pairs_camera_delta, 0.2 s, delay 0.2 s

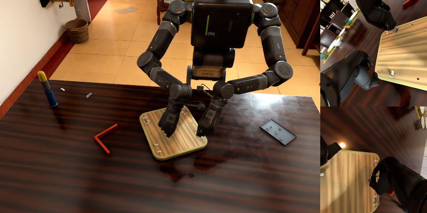R 42 107 1121, -10 36 93, -33 86 -38, 0, tips 18 39 107, 19 51 108, 6 45 62, -10 43 56, -22 41 51. L 200 122 1131, 1 73 68, 59 -56 59, 13, tips 18 -27 106, 17 -67 107, 7 -44 74, -10 -40 66, -21 -39 60. Base. Camera 943, -1 -73 -68

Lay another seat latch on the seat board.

R: position x=-14 y=+10 z=-6 rotation rx=-7.2 ry=+9.3 rz=+12.9 thumb thumb_x=+3 thumb_y=+13 thumb_z=-8 index index_x=+3 index_y=-14 index_z=-11 middle middle_x=+0 middle_y=+0 middle_z=+0 ring ring_x=+0 ring_y=+0 ring_z=+0 little little_x=+1 little_y=-1 little_z=+1 | L: position x=+0 y=+0 z=+0 grip=+1 thumb thumb_x=+0 thumb_y=+0 thumb_z=+0 index index_x=+0 index_y=+0 index_z=+0 middle middle_x=+0 middle_y=+0 middle_z=+0 ring ring_x=+0 ring_y=-1 ring_z=-1 little little_x=+0 little_y=+0 little_z=+0 | base forward=+0 left=+0 turn_left=+0.0
